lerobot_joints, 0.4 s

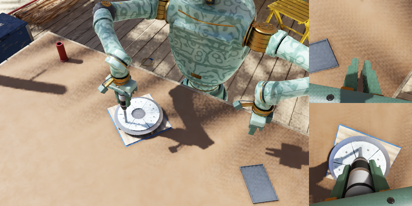R joints 122 25 -105 80 138 -102 83, 597 -134 171, 1 1 -100, 1 -100 -1, 33. L joints 109 76 -93 123 -124 111 -71, 432 350 122, 0 1 -100, -99 -15 0, 10. Torso joints 201. Base. Camera 1157 339 976, -57 -34 -75, -51 86 0
{"right_j1.pos": 121.8, "right_j2.pos": 24.5, "right_j3.pos": -105.5, "right_j4.pos": 79.7, "right_j5.pos": 138.3, "right_j6.pos": -102.1, "right_j7.pos": 83.4, "right_grip.pos": 30, "left_j1.pos": 109.5, "left_j2.pos": 76.3, "left_j3.pos": -92.6, "left_j4.pos": 123.0, "left_j5.pos": -124.5, "left_j6.pos": 111.2, "left_j7.pos": -71.0, "left_grip.pos": 9, "t1.pos": 201.0, "forward.pos": 0.0, "left.pos": 0.0, "turn_left.pos": 0.0}

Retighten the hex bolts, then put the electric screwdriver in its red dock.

{"right_j1.pos": 123.0, "right_j2.pos": 24.5, "right_j3.pos": -105.3, "right_j4.pos": 79.1, "right_j5.pos": 140.3, "right_j6.pos": -103.7, "right_j7.pos": 83.5, "right_grip.pos": 21, "left_j1.pos": 109.5, "left_j2.pos": 76.4, "left_j3.pos": -92.6, "left_j4.pos": 123.1, "left_j5.pos": -124.5, "left_j6.pos": 111.2, "left_j7.pos": -71.0, "left_grip.pos": 9, "t1.pos": 201.1, "forward.pos": 0.0, "left.pos": 0.0, "turn_left.pos": 0.0}
